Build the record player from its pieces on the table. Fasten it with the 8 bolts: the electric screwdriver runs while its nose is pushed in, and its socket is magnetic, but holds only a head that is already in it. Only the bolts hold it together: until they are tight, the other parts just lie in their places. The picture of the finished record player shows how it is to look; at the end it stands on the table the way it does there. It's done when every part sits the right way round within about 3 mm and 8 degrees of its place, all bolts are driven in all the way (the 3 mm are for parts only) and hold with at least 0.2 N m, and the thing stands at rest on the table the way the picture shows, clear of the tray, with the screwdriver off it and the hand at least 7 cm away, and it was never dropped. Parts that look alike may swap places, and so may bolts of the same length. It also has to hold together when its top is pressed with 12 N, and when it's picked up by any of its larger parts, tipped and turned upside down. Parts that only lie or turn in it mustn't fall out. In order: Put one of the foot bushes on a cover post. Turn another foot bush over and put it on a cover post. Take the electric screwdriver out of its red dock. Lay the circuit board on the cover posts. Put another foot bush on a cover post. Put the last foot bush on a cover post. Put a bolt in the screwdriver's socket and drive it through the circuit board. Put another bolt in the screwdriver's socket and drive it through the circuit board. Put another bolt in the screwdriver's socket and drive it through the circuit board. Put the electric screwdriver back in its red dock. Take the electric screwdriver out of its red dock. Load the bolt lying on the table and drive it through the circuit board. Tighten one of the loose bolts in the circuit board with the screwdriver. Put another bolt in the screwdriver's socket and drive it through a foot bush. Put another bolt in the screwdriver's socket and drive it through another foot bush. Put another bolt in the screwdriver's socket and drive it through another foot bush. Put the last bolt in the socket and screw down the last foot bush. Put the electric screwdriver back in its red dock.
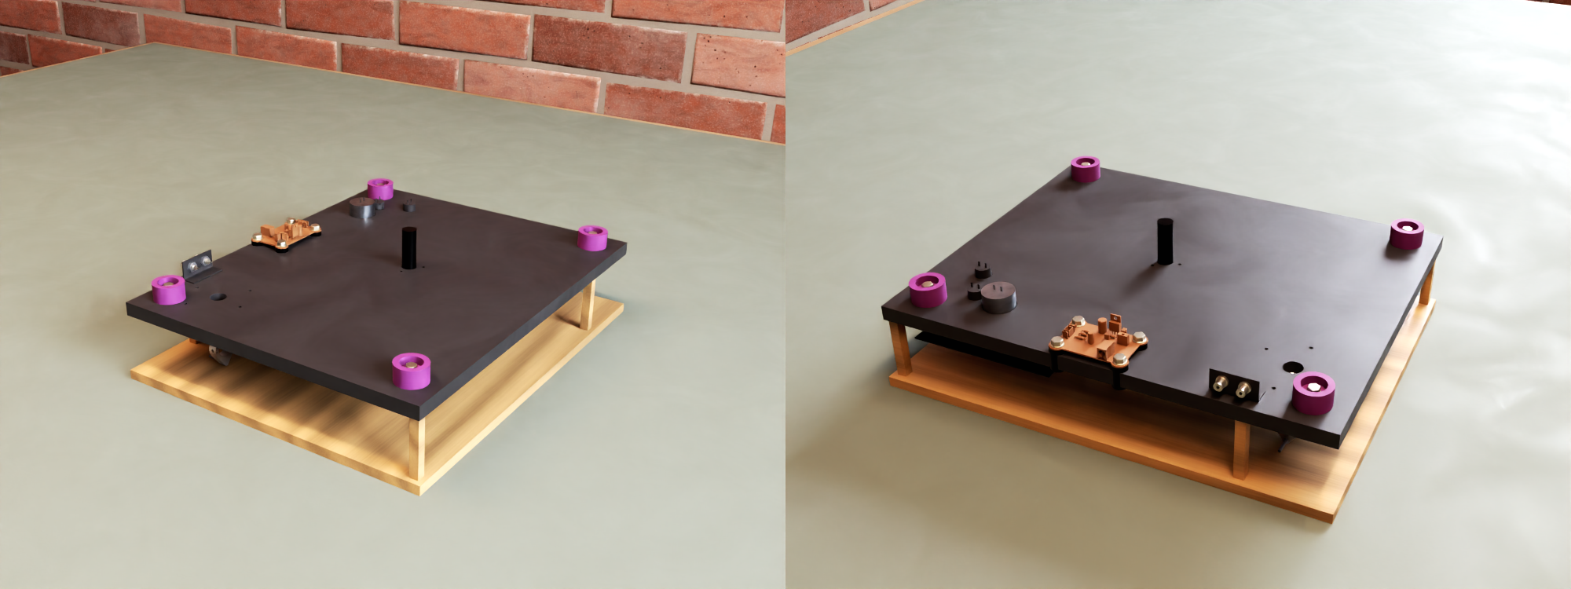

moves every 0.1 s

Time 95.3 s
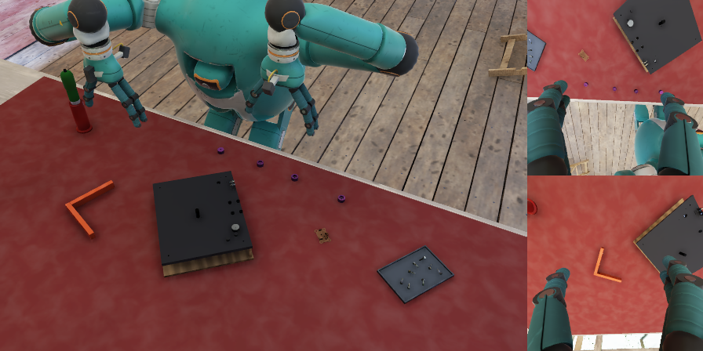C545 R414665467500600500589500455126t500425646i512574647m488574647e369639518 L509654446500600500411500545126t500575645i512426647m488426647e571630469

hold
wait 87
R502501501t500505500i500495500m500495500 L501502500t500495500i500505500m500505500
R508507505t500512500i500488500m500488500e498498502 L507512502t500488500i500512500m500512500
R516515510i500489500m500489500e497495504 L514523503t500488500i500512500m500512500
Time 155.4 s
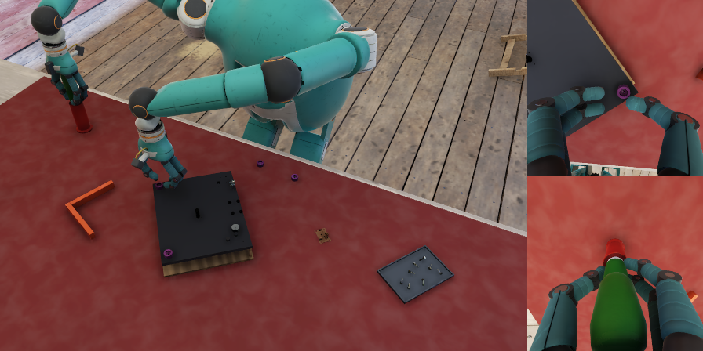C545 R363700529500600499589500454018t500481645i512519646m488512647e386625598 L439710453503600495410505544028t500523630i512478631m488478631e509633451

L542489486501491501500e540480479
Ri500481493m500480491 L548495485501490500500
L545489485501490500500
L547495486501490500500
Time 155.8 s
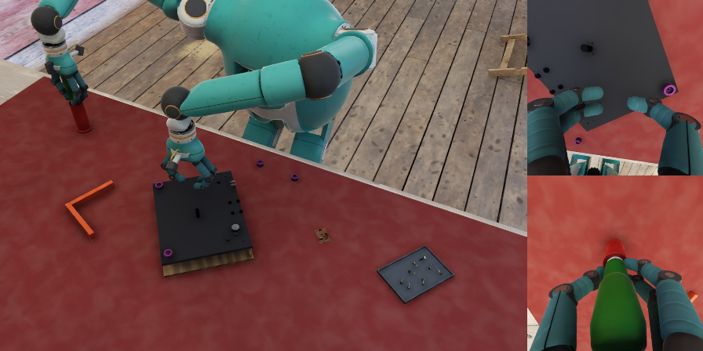C545 R363700529500600499589500454018t500481645i512519646m488512647e386626598 L458706447502600496405503531030t500524630i512477631m488477631e528626442

Rm500481491 L547496486501490500500
L547499486501490500500e545491492
L546501487501490500500
L546503487501490500500
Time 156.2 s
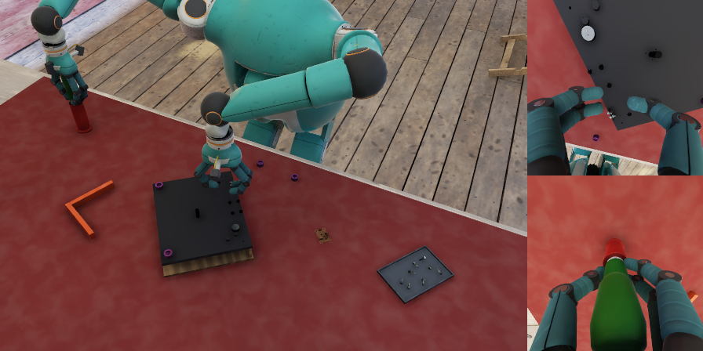C545 R363700529500600499589500454018t500481645i512519646m488512647e386627598 L480706441501600497401501516030t500524630i512477631m488477631e549622437

L546505486500490500500
L546508486500490500500
L546510486501490500500e543503503
L546511487501490499500
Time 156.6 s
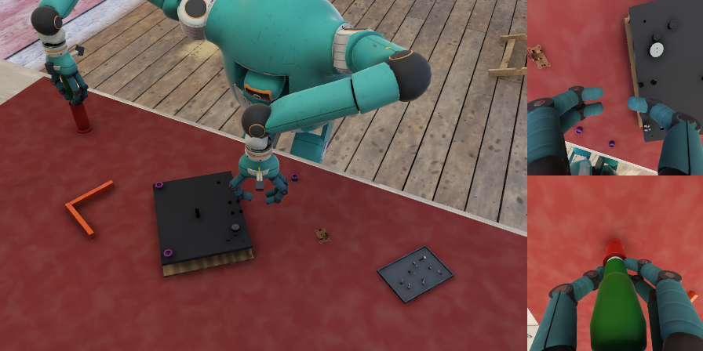C545 R363700529500600499589500454018t500481645i512519646m488512647e386627598 L500709434500600498400500500030t500524630i512477631m488477631e570623437

L547511488501491500500
L547513487501491500500
L546515487501490500500
L545516488500490500500e536507513
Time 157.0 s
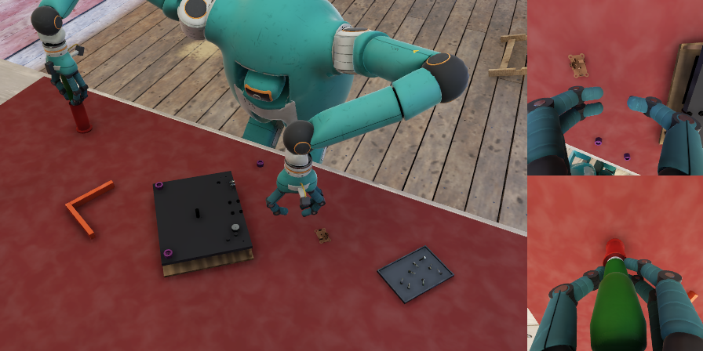C545 R363700529500600499589500454018t500481645i512519646m488512647e386627598 L521715429500600500401500485030t500524630i512477631m488477631e589627441

L544517489500491500500
L535518490501493500500
L523520493501496499500
L510515496500498499500
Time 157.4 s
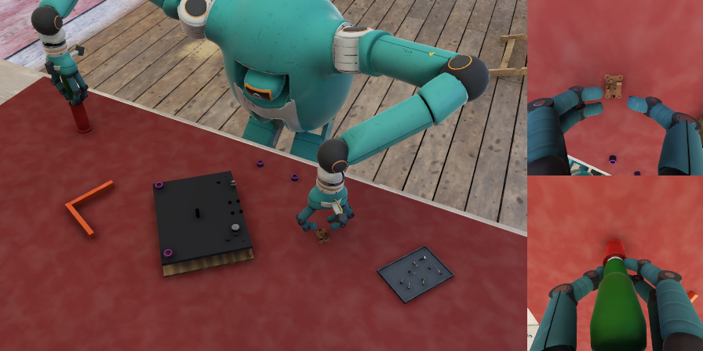C545 R363700529500600499589500454018t500481645i512519646m488512647e386626598 L537723425500600501403500475030t500524630i512477631m488477631e600631446

L502510499
L499505500
L499502500
hold
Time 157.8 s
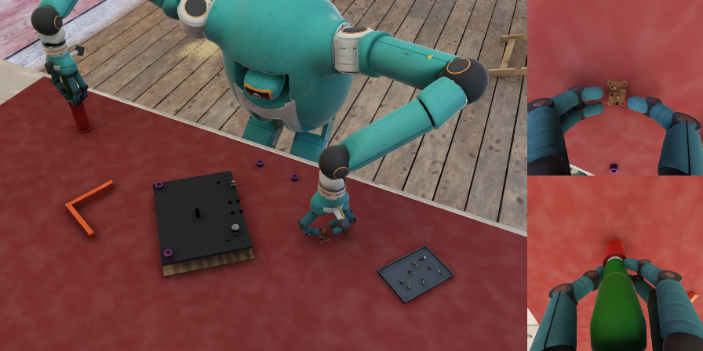C545 R363700529500600499589500454018t500481645i512519646m488512647e386626598 L538725424500600500403500474030t500524630i512477631m488477631e600632445

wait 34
L499501500
L499504501499499500500
L498507502499498500500
L498509501
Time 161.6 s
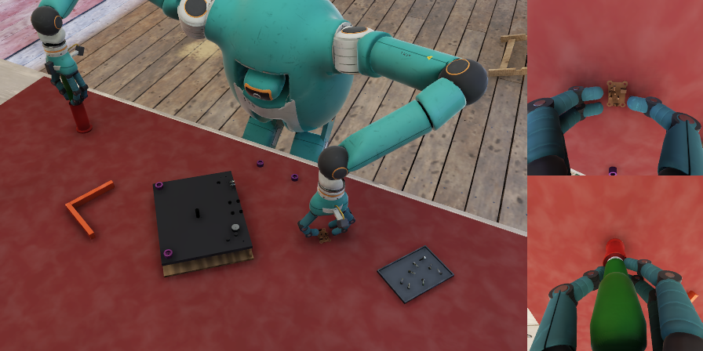C545 R363700529500600499589500454018t500481645i512519646m488512647e386626598 L537727425500600500404500473030t500524630i512477631m488477631e599632445

L499509500
L500508500
L499506500
hold
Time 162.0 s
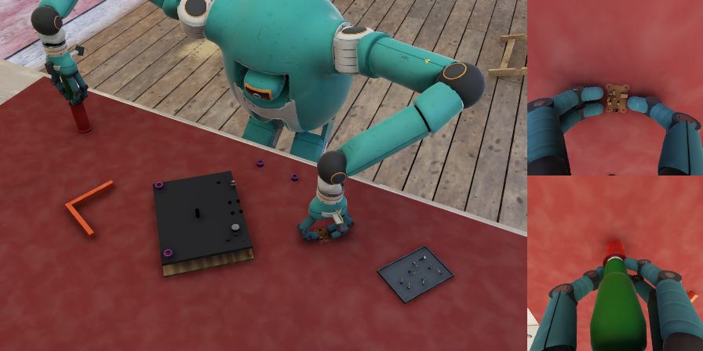C545 R363700529500600499589500454018t500481645i512519646m488512647e386626598 L537730425500600500404500473030t500524629i512477630m488477630e598633444

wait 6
Li500499500
hold
L499501500
Lt500495501i500504501m500505501
Lt500495500
Li500505500m500505500
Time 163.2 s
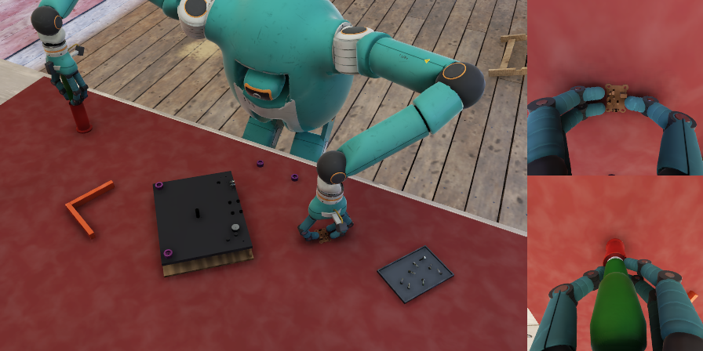C545 R363700529500600499589500454018t500481645i512519646m488512647e386626598 L537730425500600500404500473023t500520630i512480631m488481631e598633444

Lt500497500i500505500m500505500
Li500505500m500505500
Lt500498500
Lt500501499i500500499m500501499
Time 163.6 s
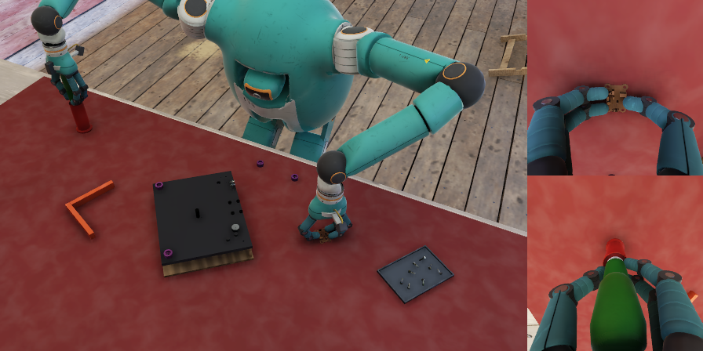C545 R363700529500600499589500454018t500481645i512519646m488512647e386626598 L537730425500600500404500473018t500519629i512484630m488484630e598633444

Lt500499499i500501499m500501499
hold
Li500502500m500502500
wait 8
Rm500482492
hold
Lt500498500
hold
L499498500t500498499
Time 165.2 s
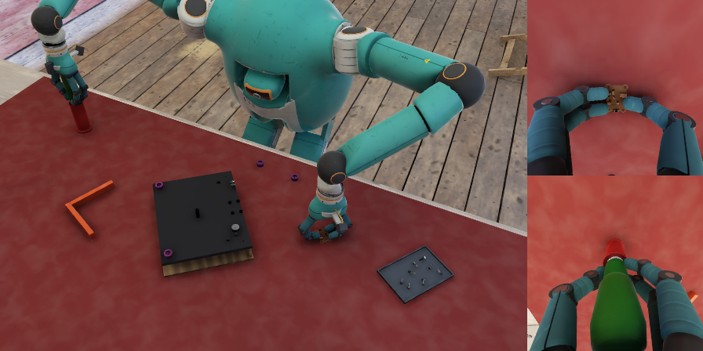C545 R363700529500600499589500454018t500481645i512519646m488512647e386626598 L537730425500600500404500473017t500519629i512484630m488485630e598633444

L499495501500501500500i500502499
L495488501500507500500
L490483502500515500500
L484484503500526500500e491492498
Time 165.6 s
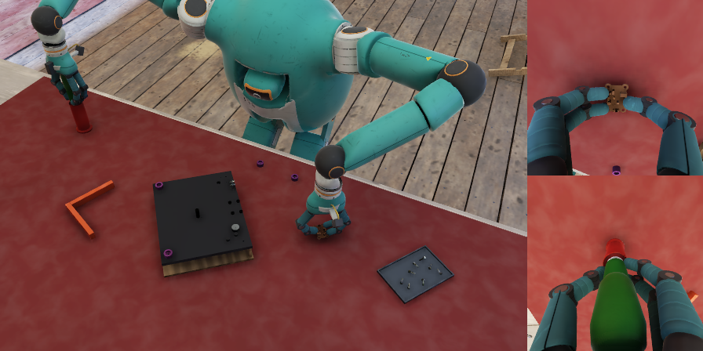C545 R363700529500600499589500454018t500481645i512519646m488512647e386626598 L535726425500600499401500484017t500519629i512484630m488485630e598632444

L479488505501536500500
L476491505500541499500
L475492505500541500500
L475493505500541500500e480495492
